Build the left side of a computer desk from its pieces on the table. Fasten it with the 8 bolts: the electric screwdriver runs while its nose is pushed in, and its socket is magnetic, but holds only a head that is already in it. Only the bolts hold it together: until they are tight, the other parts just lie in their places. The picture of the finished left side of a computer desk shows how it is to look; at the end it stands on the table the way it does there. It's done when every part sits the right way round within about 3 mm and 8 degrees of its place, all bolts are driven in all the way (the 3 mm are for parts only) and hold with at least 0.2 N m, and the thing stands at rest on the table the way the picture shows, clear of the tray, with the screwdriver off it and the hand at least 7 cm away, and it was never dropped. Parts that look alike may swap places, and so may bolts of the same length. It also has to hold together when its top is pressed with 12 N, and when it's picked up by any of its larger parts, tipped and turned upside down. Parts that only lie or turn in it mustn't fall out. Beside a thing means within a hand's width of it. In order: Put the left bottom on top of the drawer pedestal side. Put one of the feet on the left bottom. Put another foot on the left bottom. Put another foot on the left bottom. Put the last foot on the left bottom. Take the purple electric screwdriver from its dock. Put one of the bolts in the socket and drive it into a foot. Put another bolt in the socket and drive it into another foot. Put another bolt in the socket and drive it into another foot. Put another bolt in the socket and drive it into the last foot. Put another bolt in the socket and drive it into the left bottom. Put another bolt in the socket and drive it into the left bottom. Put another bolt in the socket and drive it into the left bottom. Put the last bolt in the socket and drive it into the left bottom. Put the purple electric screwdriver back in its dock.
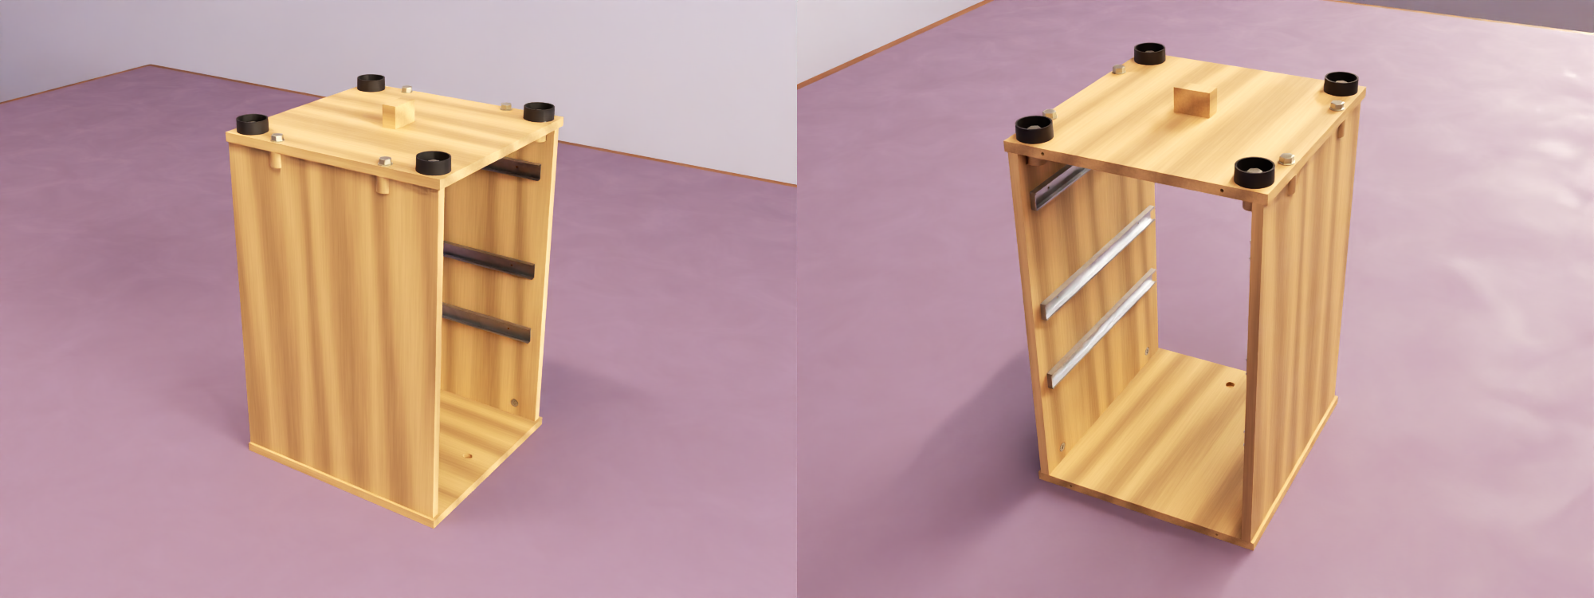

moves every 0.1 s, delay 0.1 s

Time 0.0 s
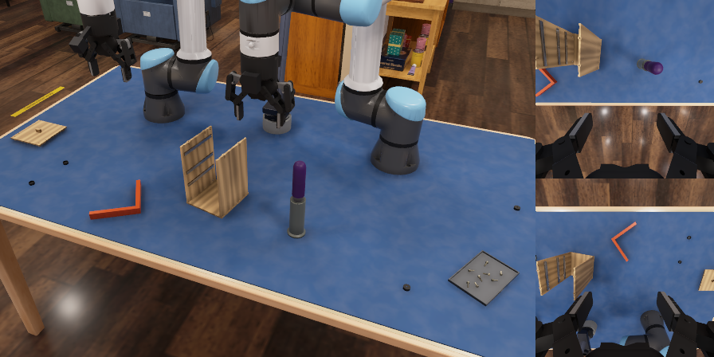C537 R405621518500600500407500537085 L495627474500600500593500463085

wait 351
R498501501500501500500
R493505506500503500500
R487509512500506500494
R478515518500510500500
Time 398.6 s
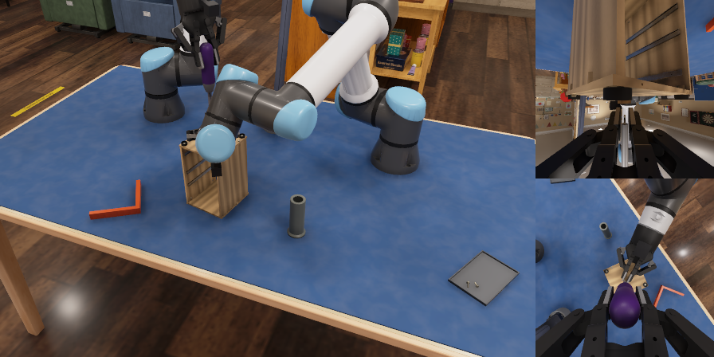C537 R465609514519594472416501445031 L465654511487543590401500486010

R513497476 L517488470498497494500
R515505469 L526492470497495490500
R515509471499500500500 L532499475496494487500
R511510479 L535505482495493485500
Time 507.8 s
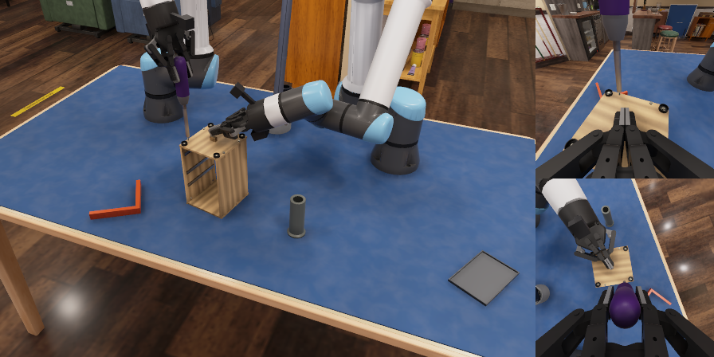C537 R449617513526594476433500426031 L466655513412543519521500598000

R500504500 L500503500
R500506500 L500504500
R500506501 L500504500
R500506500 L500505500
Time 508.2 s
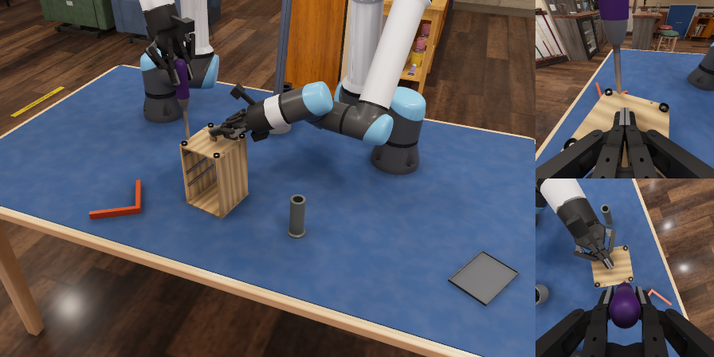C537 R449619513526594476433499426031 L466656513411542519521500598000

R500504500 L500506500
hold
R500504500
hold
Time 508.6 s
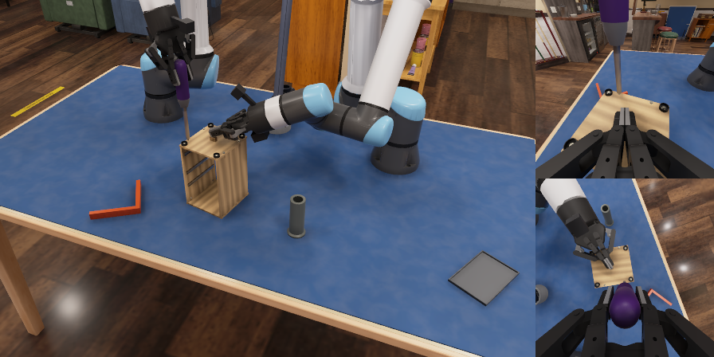C537 R449619513526594476433499426031 L466656513411541519521500598000

hold
R500504500
R500505500
hold
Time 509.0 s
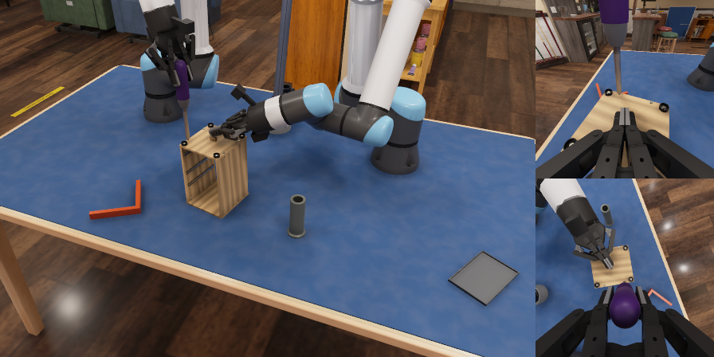C537 R449619513526593476433499426031 L466656513411541519521500598000

hold
hold
R500505500
L500505500
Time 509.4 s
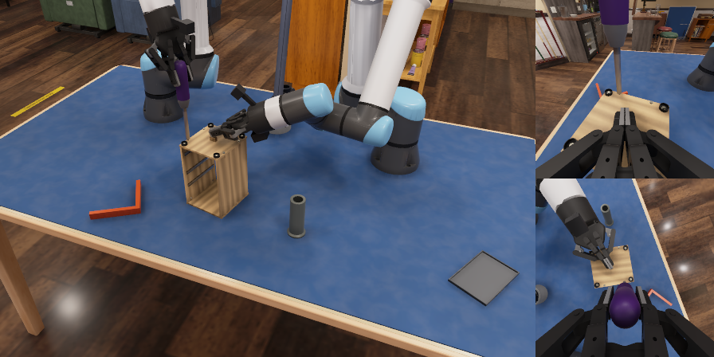C537 R449620513526593476433499426031 L466656513411541519521500598000

hold
L500506500
R500505500
hold
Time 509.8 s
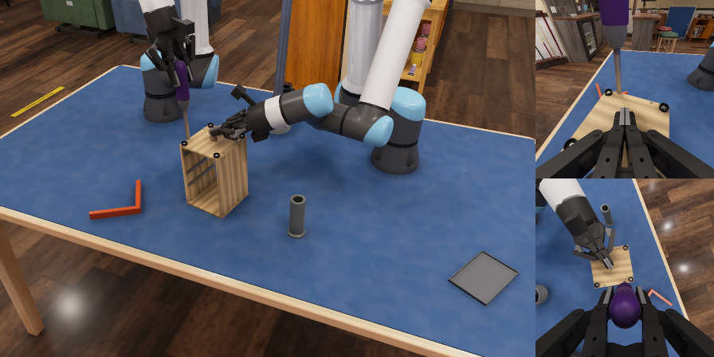C537 R449620513526593476433499426031 L466656513411541519521500598000

hold
R500505500 L500505500
R500505500
hold
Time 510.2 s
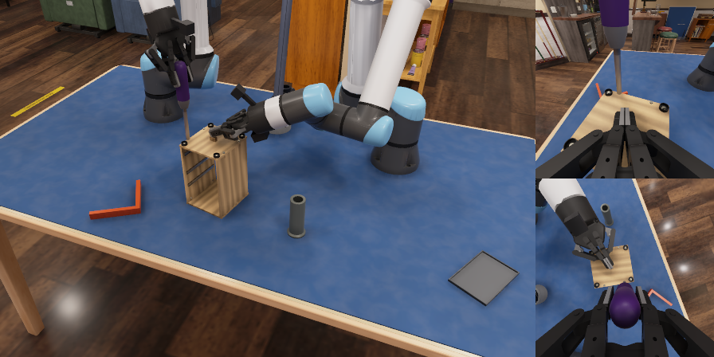C537 R449620513526593476433499426031 L466656513411542519521500598000

L500506500
R500505500
hold
R500505500
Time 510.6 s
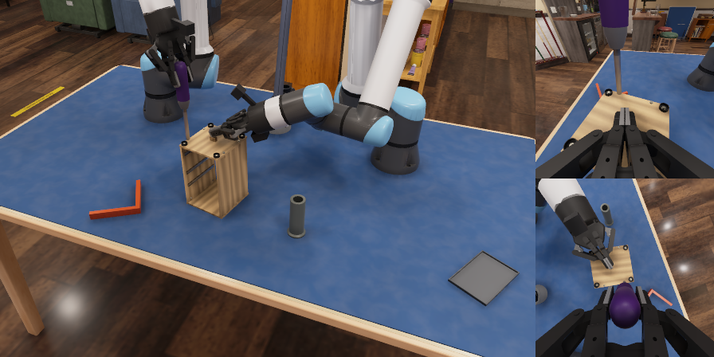C537 R449620513526593476433499426031 L466656513411541519521500598000

hold
hold
hold
R500505500 L500505500
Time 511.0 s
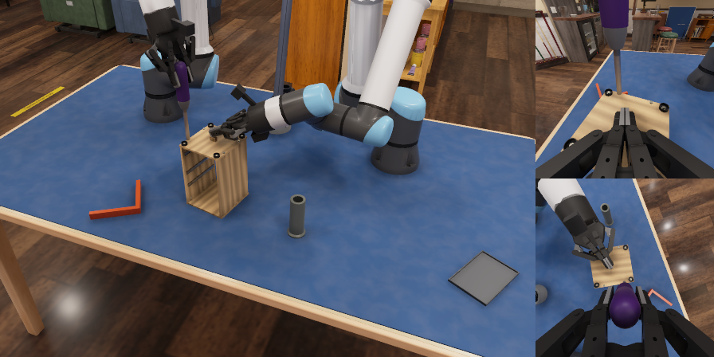C537 R449620513526594476433499426031 L466656513411541519521500598000

hold
L500506500
R500505500
hold
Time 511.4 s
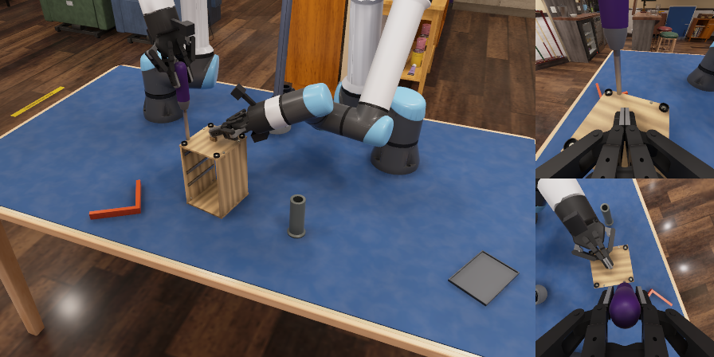C537 R449620513526593476433499426031 L466656513411541519521501598000

hold
R500505500
hold
R500505500
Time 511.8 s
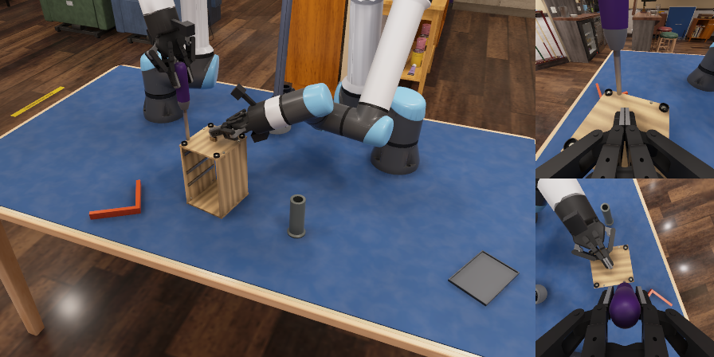C537 R449620513526594476434499425031 L466656513411541519521500598000

hold
hold
R500505500
L500505500
hold
L500506500
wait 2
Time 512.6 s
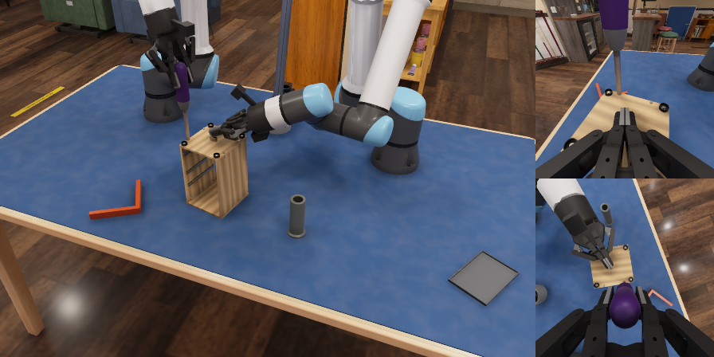C537 R449621513526594476433499426031 L466656513411541519521500598000

hold
hold
hold
hold
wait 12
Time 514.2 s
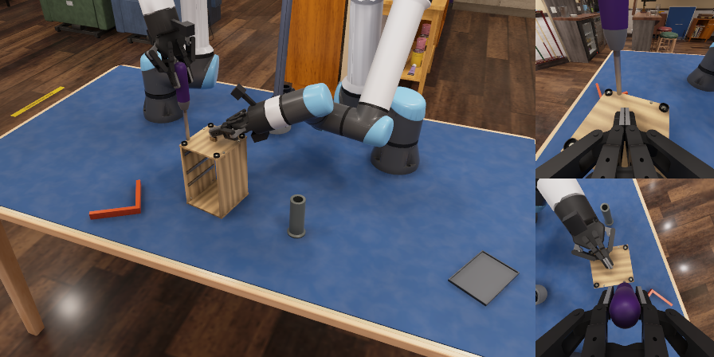C537 R449621513526594476433499426031 L466656513411541519521500598000

hold
R500504500
R500498500
R500492501
R500485501
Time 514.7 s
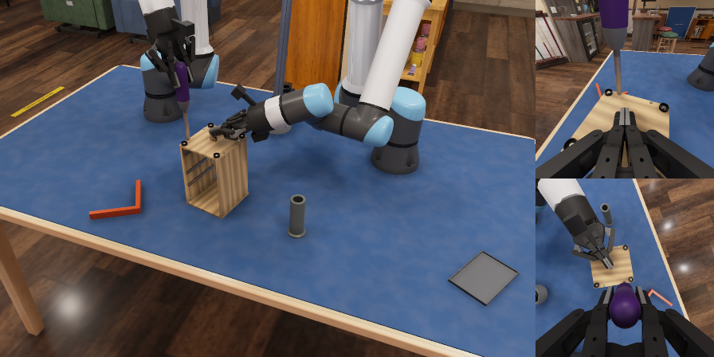C537 R449619513526594476433499426031 L466656513411541519521500598000

R500477500 L500505500500500498509
R500477500 L500503500
R500482500 L500501500
R500489500 L500499500
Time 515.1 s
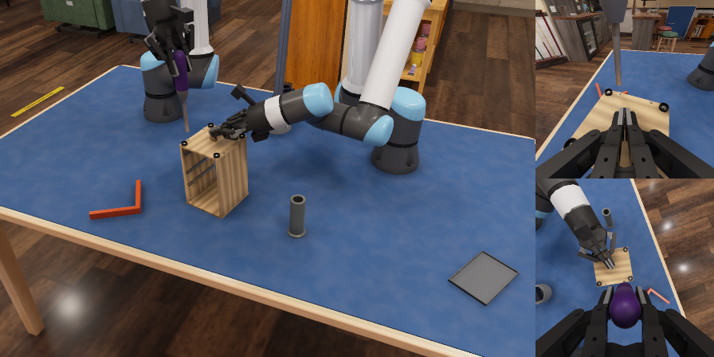C537 R449611513526594476433499426031 L466656513411542519521500598002

L500498500
hold
hold
hold
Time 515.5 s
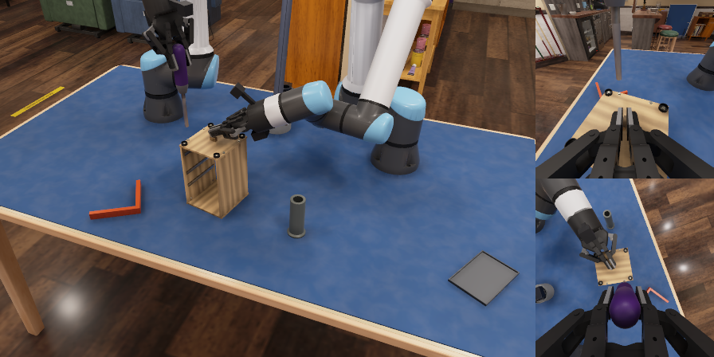C537 R449610513526594476433500426031 L466655513412543519521500598005

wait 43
R503499498 L503497499
R509498495500501500500 L509493498
R519497490500503501500 L518487496
R530495485500504501500 L528482494499499498500
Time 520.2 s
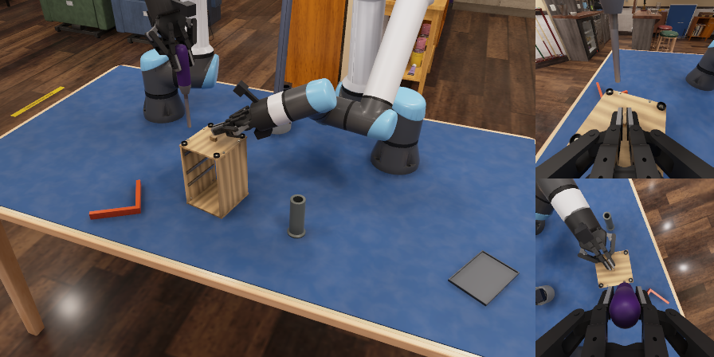C537 R453609511525594476432499427031 L470652511412543519521500598005

R537495481500505500500 L537479492498497496500
R541497480500506499500 L544480490496496493500
R543501479500507500500 L548483489494495490500
R544504478500507500500 L549486489494494488500
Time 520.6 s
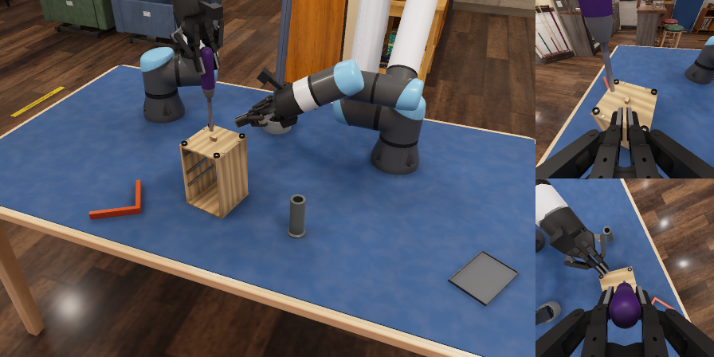C537 R471608502522594475425500434031 L489644507414550511515504599005

R543508478499507500500 L549488489495494488500
R543513478499507499500 L551488489495495488500
R542519479499507499500 L551487489496497487500
R539524480499507500500 L551486489498498487500
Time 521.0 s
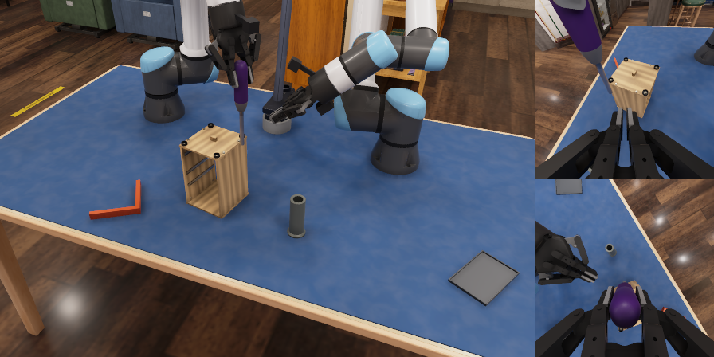C537 R490614492519594472418499442031 L511638502423564500509510599005

R537527482499506500500 L551486489499499488500
R535529483499506499500 L551487489501501490500
R534531483499506499500 L551486489502502491507
R533532483499506499500 L551486489503503492500
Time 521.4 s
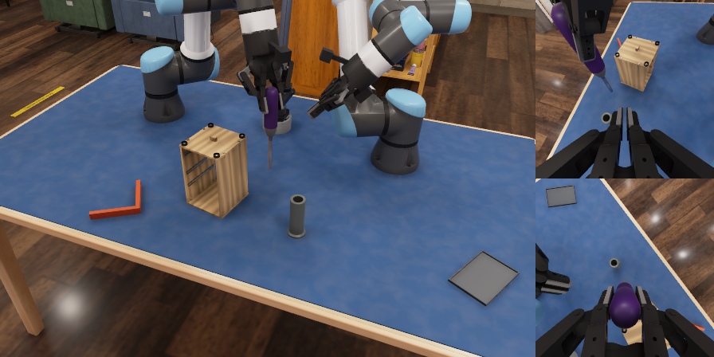C537 R504625485517594470414499450031 L530633498431572499509510599005

R530528485499505500500 L550487489504504494517
R525524488500503500500 L551487489504505495500
R518517490 L549487489504506496519
R511510494 L545488490505506498500
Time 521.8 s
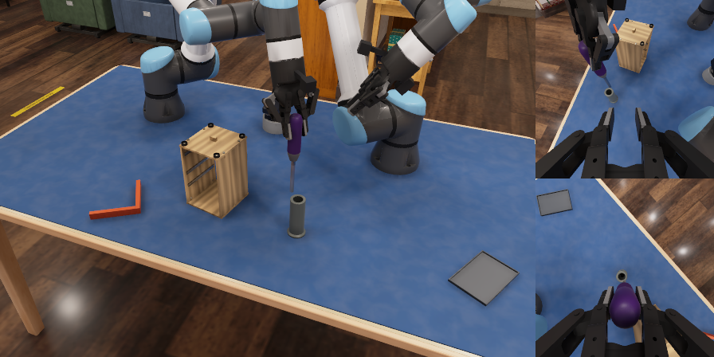C537 R517637479515594469411499455031 L552627494437577505514506599038

R506505496 L538490491505505499508
R503503498 L527493494503504499500
R501502499 L516496497502503499500
L507499498
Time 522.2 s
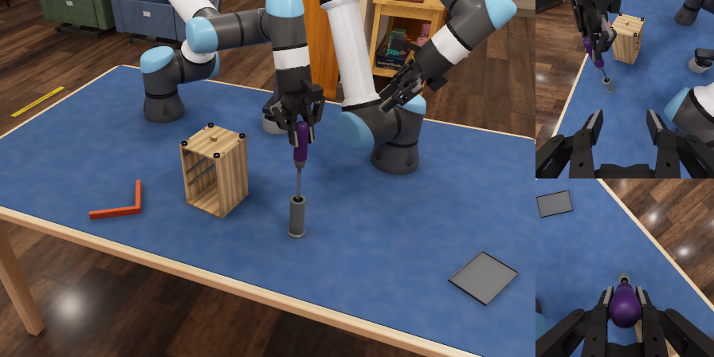C537 R519640478515594469411499455031 L567623491438578512520501598061

hold
hold
hold
hold
hold
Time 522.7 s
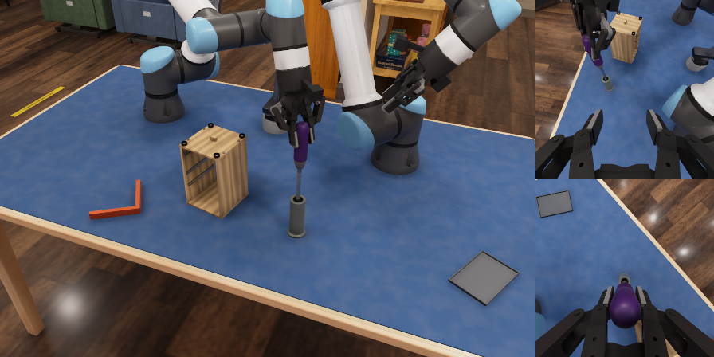C537 R519640478515594469411499455031 L567623490439578513521500598061

hold
hold
R500499500
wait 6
R500504500
R500511500
R500521500
R501528499
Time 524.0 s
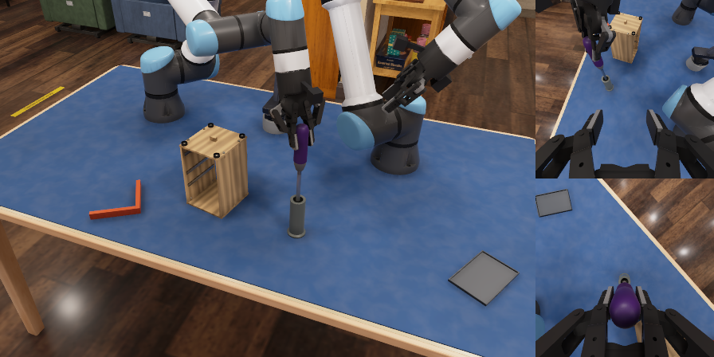C537 R519644478515594469411499455031 L567623490439578513521500598061

R500533500
R499533500
R499528500
R500525500
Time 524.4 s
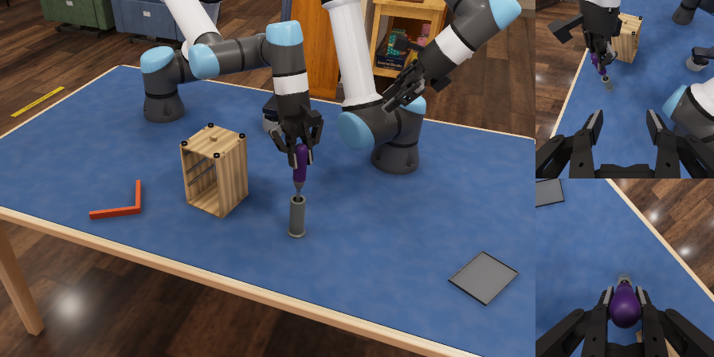C537 R519656478515594469411499455031 L567623490439578513521500598061

R500517500
R500510500
R500503500
hold
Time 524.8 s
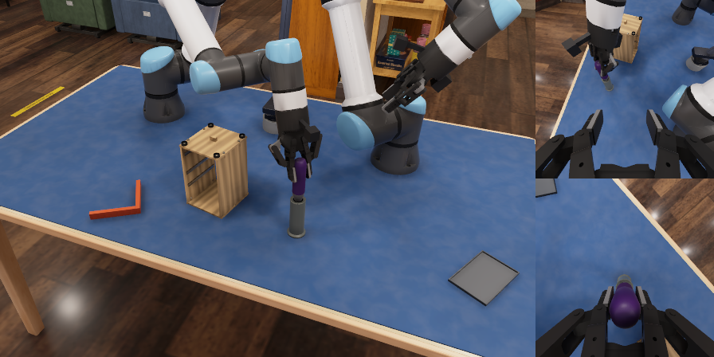C537 R519664478515594469411499455031 L567623490439578513521500598061

hold
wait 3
R500500501
hold
R500501501
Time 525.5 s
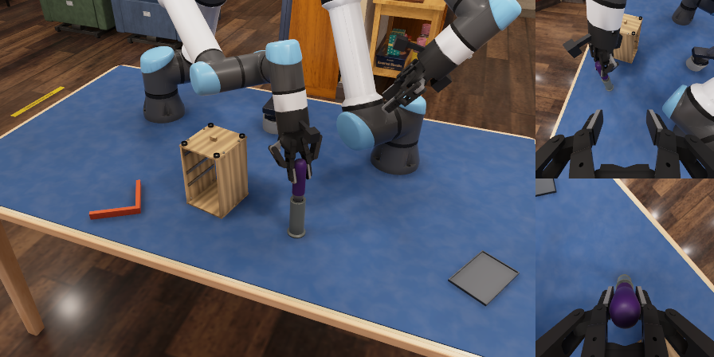C537 R519665478515594469411499455031 L567623490439578513521500598061

R500501500
R500502500
R500502500
R500502500
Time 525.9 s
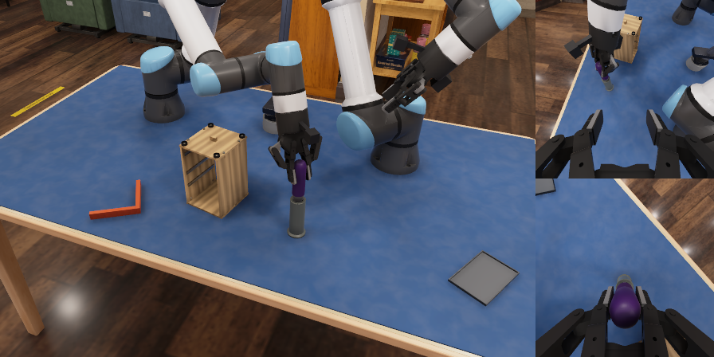C537 R519666478515594468411499455031 L567623490439578513521500598061

R500499500
hold
R500498501
hold
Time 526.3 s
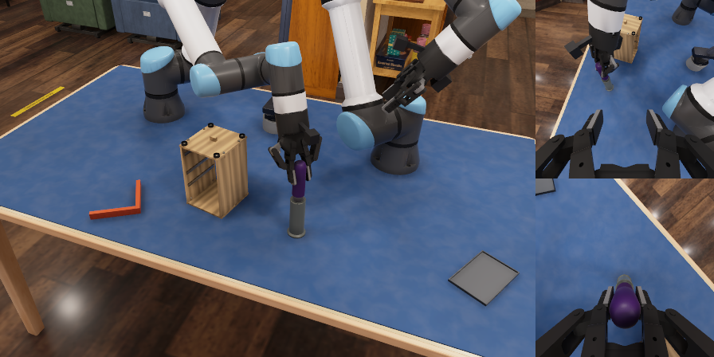C537 R519666478515594469411499455031 L567623490439578513521500598061

hold
hold
R500500500500500500527
hold
hold
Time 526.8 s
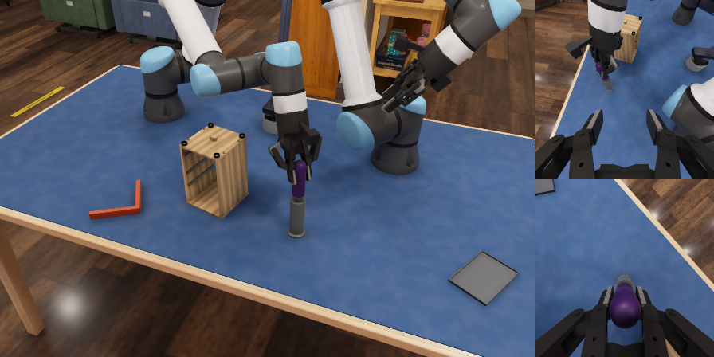C537 R519666478515594468411499455048 L567623490439578513521500598061

hold
hold
hold
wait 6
R500497501
